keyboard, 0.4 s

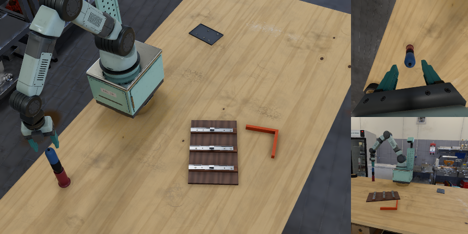R -526 1220 914, 0 100 0, 99 0 16, 62. Camera 1465, -5 77 64, 100 6 0

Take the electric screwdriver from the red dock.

> d1 f53 x13
